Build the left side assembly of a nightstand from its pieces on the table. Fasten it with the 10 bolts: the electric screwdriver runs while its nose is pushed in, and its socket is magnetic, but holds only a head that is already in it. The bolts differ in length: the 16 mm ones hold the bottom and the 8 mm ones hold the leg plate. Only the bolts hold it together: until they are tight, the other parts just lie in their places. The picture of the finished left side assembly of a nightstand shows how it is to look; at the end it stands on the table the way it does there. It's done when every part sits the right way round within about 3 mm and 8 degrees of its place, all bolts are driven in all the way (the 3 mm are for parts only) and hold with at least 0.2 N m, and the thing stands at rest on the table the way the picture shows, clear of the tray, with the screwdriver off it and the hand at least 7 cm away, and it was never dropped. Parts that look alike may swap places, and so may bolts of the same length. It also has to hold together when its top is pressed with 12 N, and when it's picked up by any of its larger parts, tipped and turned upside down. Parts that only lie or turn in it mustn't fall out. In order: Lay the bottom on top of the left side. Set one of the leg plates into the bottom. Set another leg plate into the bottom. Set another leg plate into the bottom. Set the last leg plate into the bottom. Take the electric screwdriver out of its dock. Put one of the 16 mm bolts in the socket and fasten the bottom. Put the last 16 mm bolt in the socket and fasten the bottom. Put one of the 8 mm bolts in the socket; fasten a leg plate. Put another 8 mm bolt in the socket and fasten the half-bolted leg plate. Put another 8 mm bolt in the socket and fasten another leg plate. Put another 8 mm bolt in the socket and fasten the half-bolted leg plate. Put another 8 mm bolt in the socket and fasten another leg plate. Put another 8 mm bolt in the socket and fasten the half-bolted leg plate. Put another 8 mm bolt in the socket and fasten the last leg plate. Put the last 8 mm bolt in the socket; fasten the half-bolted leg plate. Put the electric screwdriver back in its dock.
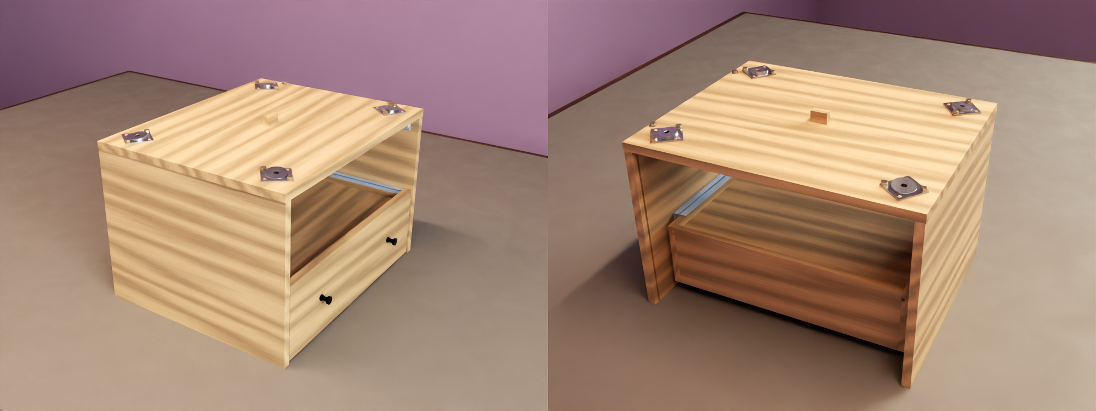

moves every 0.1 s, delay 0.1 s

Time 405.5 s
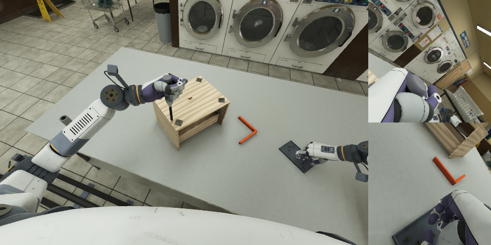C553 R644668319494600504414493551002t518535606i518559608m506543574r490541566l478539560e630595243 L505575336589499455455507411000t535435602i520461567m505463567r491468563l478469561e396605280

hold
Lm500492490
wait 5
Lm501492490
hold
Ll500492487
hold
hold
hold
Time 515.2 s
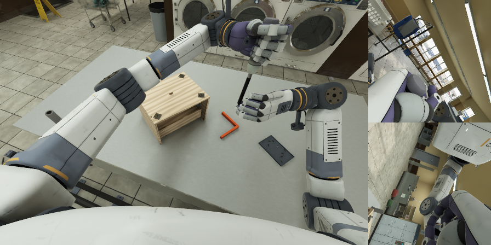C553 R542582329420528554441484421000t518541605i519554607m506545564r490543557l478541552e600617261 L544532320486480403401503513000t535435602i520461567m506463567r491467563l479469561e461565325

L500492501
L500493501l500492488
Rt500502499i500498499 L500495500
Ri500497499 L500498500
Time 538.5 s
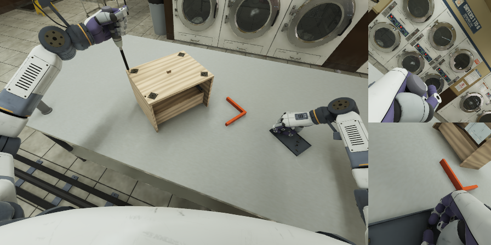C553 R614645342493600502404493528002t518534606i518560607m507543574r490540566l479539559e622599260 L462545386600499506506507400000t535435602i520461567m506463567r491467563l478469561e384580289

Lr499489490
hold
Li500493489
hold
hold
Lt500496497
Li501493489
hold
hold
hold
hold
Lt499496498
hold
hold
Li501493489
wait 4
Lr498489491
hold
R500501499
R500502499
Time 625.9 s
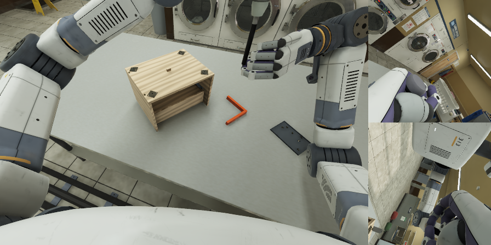C553 R537551333413532537458493409000t518541606i519554607m506545563r490543557l478541552e602596289 L550503328582490444443500418000t534435602i520461567m505462567r491467563l478469560e424546325

R500500499500510499500 Lt499496497
L500501500
R500499500500498500500
R500499500500495500500
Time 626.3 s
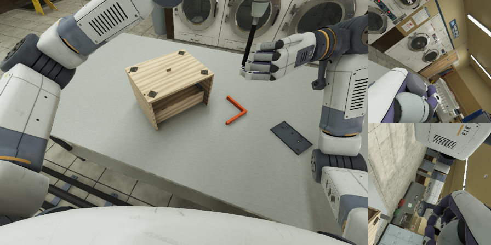C553 R537551333419533549447493416000t519541606i519554607m506545563r490543557l478541552e605597286 L550503327582491444443500418000t534435602i520461567m505462567r491467563l478469560e424546325

Lm499491491
R500500500 L499499500
L499497500
L500495500m500492490
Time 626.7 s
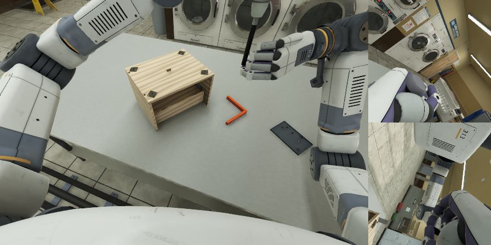C553 R537551333417533545450493414000t519541606i519554607m506545563r490543557l478541552e604597287 L550503327582491444443500418000t534435602i520461567m505462567r491467563l478469560e424546325

L500495500
L500494500
Ri500497499 L500494501r499490491
Rt500502499i500497499 L500495500i502493489
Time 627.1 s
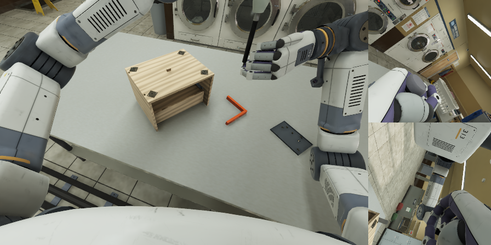C553 R537551333417533545450493414000t518542605i520553607m506545563r490543557l478541552e604597287 L550501328582490444443500418000t534435602i520461567m505462567r491467563l478469560e425545325

hold
L500500500t499497498
Rt500503499i501497498
hold
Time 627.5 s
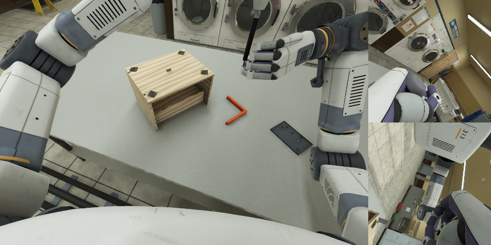C553 R537551333417533545450493414000t518542605i519553607m506545563r490543557l478541552e604597287 L550501328582491444443499418000t535435602i521461567m505462567r491467563l478469560e425545325

Li501493490
Ri500496498
Lm500492489
hold
hold
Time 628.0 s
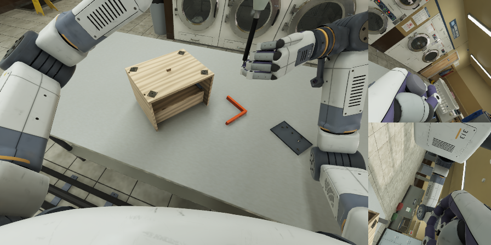C553 R537551333417533545450493414000t518542606i519553608m506545563r490543557l478541552e604597287 L550501328582491444443499418000t535435602i521461567m505462567r491467563l478469560e425545325

hold
L500499499i500493490
hold
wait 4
Lt500497499
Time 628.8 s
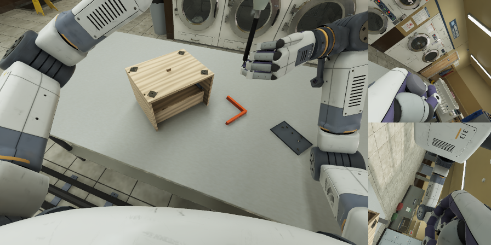C553 R537551333417533545450493414000t518542606i519553608m506545563r490543557l478541552e604597287 L550501328582491444443499418000t534435602i520461567m505462567r491467563l478469560e425545325

Ll500490487
hold
Li501493489m501492489
hold
hold
Lt499497497m500492489
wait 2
Lt499497498
hold
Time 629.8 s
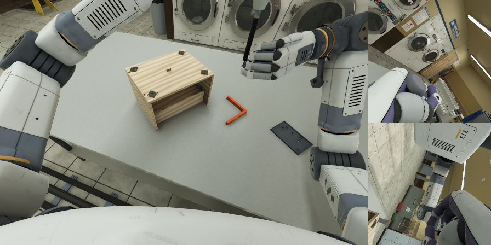C553 R537551333417533545450493414000t518542606i519553608m506545563r490543557l478541552e604597287 L550501328582491444443499418000t535435601i520461567m506462567r491467563l478469560e425545325

hold
hold
Lm499492489
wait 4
Lm500492489
Lt499497499i502493490l499490487
hold
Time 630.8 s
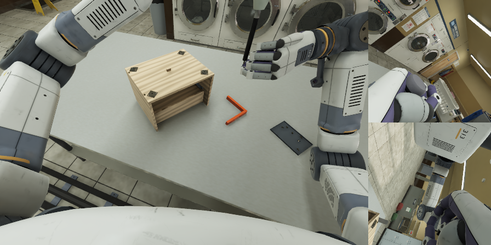C553 R537551333417533545450493414000t518542606i519553608m506545563r490543557l478541552e604597287 L550501328582491444443499418000t535435601i520461567m505462567r491467563l478469560e425545325

hold
hold
hold
Li501493490
hold
Lt499496497
hold
Li500493490
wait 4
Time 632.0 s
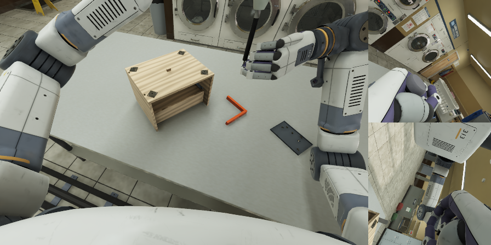C553 R537551333417533545450493414000t518542606i519553608m506545563r490543557l478541552e604597287 L550501328582491444443499418000t535435602i520461567m505462567r491467563l478469560e425545325

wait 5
Ll500489487
Li501493489
hold
hold
hold
hold
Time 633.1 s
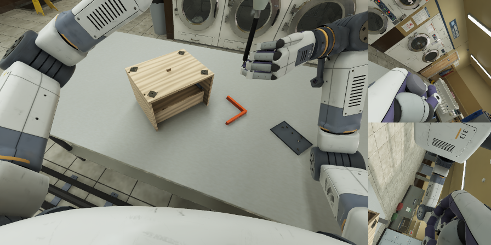C553 R537551333417533545450493414000t518542606i519553608m506545563r490543557l478541552e604597287 L550501328582491444443499418000t535435602i520461567m505462567r491467563l478469560e425545325

hold
Lm501492489
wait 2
Lm500492489
Ll499490487
hold
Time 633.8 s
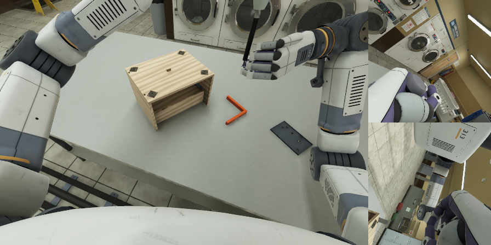C553 R537551333417533545450493414000t518542606i519553608m506545563r490543557l478541552e604597287 L550501328582491444443499418000t535435602i520461567m506462567r491467563l479469560e425545325

hold
hold
hold
hold
Li502493490m499492489
hold
hold
hold
hold
Lt499497498i501493490l499490488
hold
hold
hold
Li500493490m500492489
Ll500490488
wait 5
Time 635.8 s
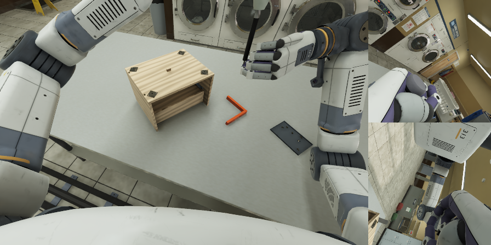C553 R537551333417533545450493414000t518542606i519553608m506545563r490543557l478541552e604597287 L550501328582491444443499418000t535435602i520461567m505462567r491467563l478469560e425545325

hold
hold
hold
Li501493489
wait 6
Ll499491488
Lm501492489
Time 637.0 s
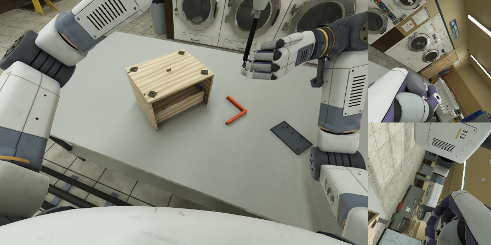C553 R537551333417533545450493414000t518542606i519553608m506545563r490543557l478541552e604597287 L550501328582491444443499418000t535435602i520461567m505462567r491467563l478469560e425545325

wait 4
Lm500492489
hold
R501500499 L500499500
R505498496t500501499i500499499m500500502r500499502l500500501 L499494501i502493490
R511496494499501500500t500496500i500503500m500500504r500497504l500499503 L499490504m499492489
R516496493496504499500t500493501i499506500m500499506r500499505l501498507 L497497513501501500500l500490487
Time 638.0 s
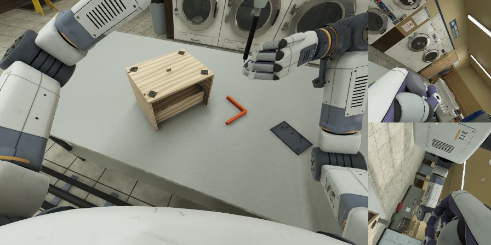C553 R538551332417533545450493414000t518542606i519553608m506545564r490542558l478541552e605597287 L550499328582491444443499418000t535435602i521461567m506462567r491467563l478469560e425545325

R518499494493507497500t500493501i499506501r500499504 L495509524502502501500
R515502497490509496500i499504500l500499504 L493522534502503501500
R512505500488511495500m500500502r500500502l500500502 L491529539503503500500i501493490
R511506501487513495500m500500502r500500502 L490534542503503500500
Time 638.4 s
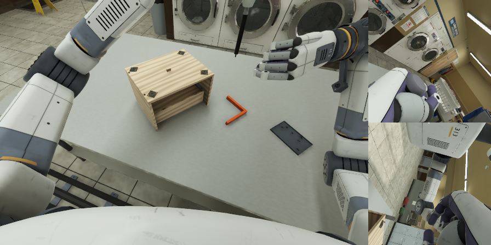C553 R545551330424542550441486421002t518535606i518559608m506544570r490540563l479539559e610595283 L548505339580492441441501419000t535435602i521461567m505462567r491467563l478469560e428553326

R512506501487514495500m500500502r500500502 L490535543503503501500
R512505501487513495500m500500502r500500502 L491534542503503501500i500493490
R512505501487513495500m500500502 L492534542504503501500
R511506501486513495500m500500502 L492533541504503501500
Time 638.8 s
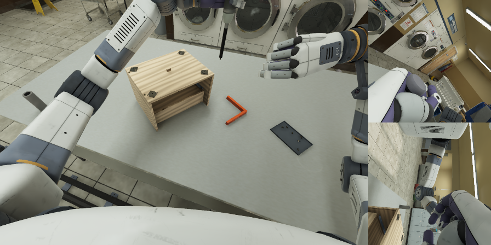C553 R551554331438557554425478437002t518534607i518560608m506543572r490540565l479539560e617593278 L543519357578495437438504422000t535435602i520461567m505462567r491467563l478469560e435568325

R511507502486514495500m500500502 L491533540503503501500
R511506501487513495500 L492532535503502501500l500491488e516500501
R511506501487513495500 L494530529503502501500m500492490
R512506502487513495500 L496527520
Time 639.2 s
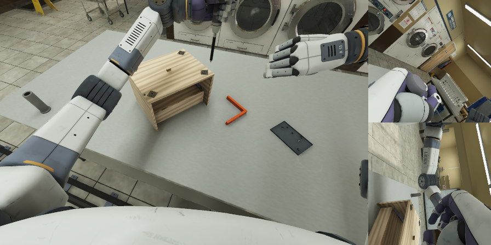C553 R555557332451570552415473455002t518534607i518560608m506543574r490540566l479539560e623588273 L540532371575498434435506425000t535435602i520461567m505462567r491467563l478469560e443571325

R512506502487513495500 L498524510
R512506502487513495500 L499520504
R511505502487513495500 L499515501
R511506503486514495500 L500508500
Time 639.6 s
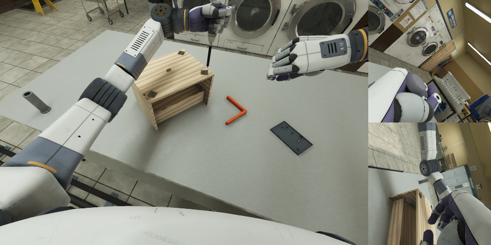C553 R561560332466582545406473478002t518534607i518560608m506543574r490540566l479539560e627584271 L539543377575499433434507425000t535435602i520461567m505462567r491467563l478469560e447573324

R512506503487514495500
R512507503487513495500
R512507503487513495500 Lm501492489
R512506503487513495500 Li501493489
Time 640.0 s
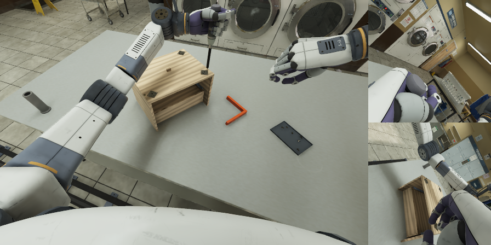C553 R567564333481593531402479504002t518534607i518560608m506543574r490540566l479539560e630579270 L539545377575499434434507425000t535435602i520461567m505462567r491467563l478469560e447574324

R511506503486513495500
R511507503486513495500
R512507504487513495500
R512507503488512495500
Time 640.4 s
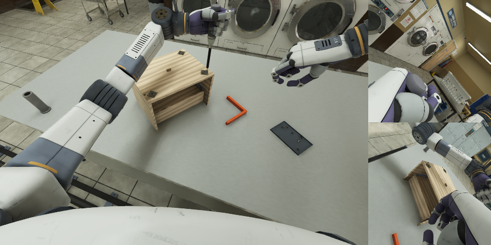C553 R572567334493599515404489526002t518534607i518560608m506543574r490540566l479539560e631574271 L539545377575499434434507425000t535435602i520461567m506462567r491467563l478469560e447574324

R510506502489511495500 Lm500492490
R507504502492509496500
R505503502495506498500
hold
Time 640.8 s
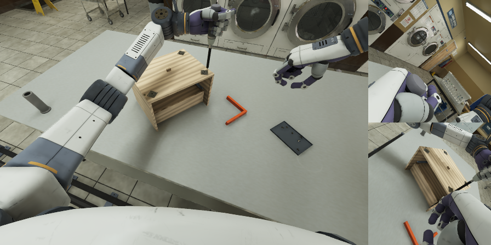C553 R576569335500600501409499541002t518534607i518560608m506543574r490540566l479539560e631571272 L539545377575499434434507425000t535435602i520461567m506462567r491467563l478469560e447574324

Lm499492490
R500499499500500500500
hold
hold
hold
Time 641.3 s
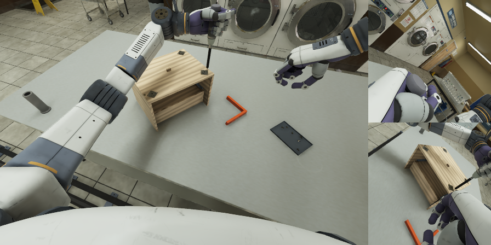C553 R577569335500600500409500542002t518534607i518560608m506543574r490540566l479539560e631571272 L539545377575499434434507425000t535435602i520461567m505462567r491467563l478469560e447574324

hold
hold
hold
Li502493490
hold
Lm500492490
Li501493490
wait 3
Lr499489491
hold
hold
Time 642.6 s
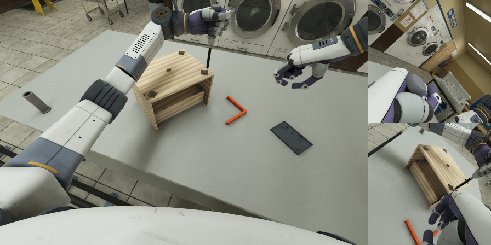C553 R577569335500600500409500542002t518534607i518560608m506543574r490540566l479539560e631571272 L539545377575499434434507425000t535435602i521461567m505462567r491467563l478469560e447574324

Li500493490
hold
Lm501492489
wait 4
Li501493490m500492490
Ll500491489
hold
hold
Lm499492490
hold
hold
Lr498490491
L500500500
L501502500
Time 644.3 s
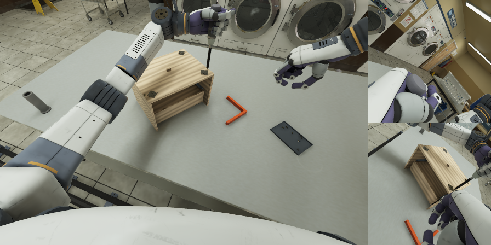C553 R577569335500600500409500542002t518534607i518560608m506543574r490540566l479539560e631571272 L539545377575499434434507425000t535435602i520461567m505462567r491467563l478469560e447574324

L501503501
L501503501
L500503500m500492489
L500503499
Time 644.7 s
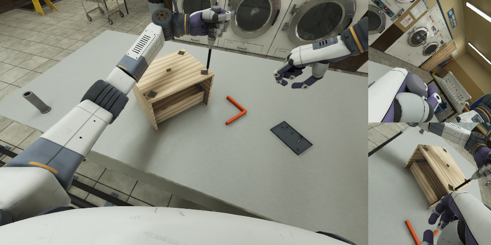C553 R577569335500600500409500542002t518534607i518560608m506543574r490540566l479539560e631571272 L539546377575499434434507425000t535435602i520461567m505462567r490467563l478469560e448574324

L500503500
L500502500l500492488
L500502500
Lr499489491
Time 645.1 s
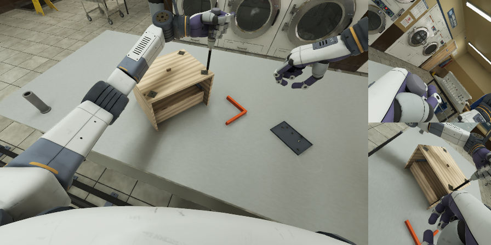C553 R577569335500600500409500542002t518534607i518560608m506543574r490540566l479539560e631571272 L539547377575499434434507425000t535435602i520461567m505462567r490467563l478469560e448575324

hold
Lm501492489
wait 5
L500500499
L500503499m500492490r499489491
L500506500
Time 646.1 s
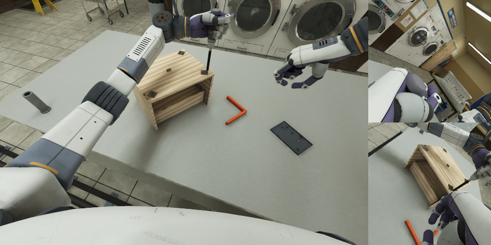C553 R577569335500600500409500542002t518534607i518560608m506543574r490540566l479539560e631571272 L539548377575499434434507425000t535435602i520461567m506462567r491467563l478469560e448575323

L501508500
L501510500m499492489
L500509501
L500509502i501493490
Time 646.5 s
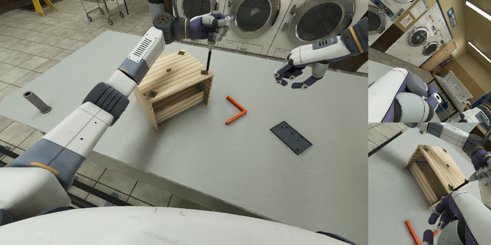C553 R577569335500600500409500542002t518534607i518560608m506543574r490540566l479539560e632571273 L540549377575501434434508426000t535435602i520461567m506462567r491467563l478469560e448576324

hold
hold
hold
R500501502 L499508503498500499500
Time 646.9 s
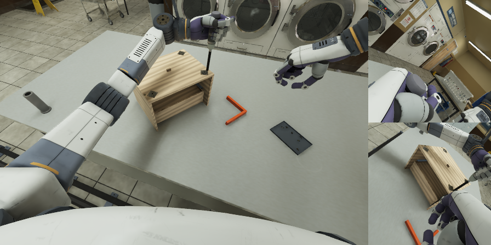C553 R577569335500600500409500542002t518534607i518560608m506543574r490540566l479539560e631571273 L540549377575502434434508426000t535435602i520461567m505462567r491467563l478469560e448576324

L499508503
hold
hold
L500508503
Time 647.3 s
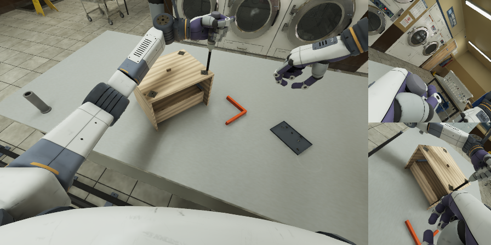C553 R577569335500600500409500542002t518534607i518560608m506543574r490540566l479539560e632571273 L540549377575501433434508426000t535435602i520461567m505462567r491467563l478469560e448576324

hold
hold
hold
Lm500492490
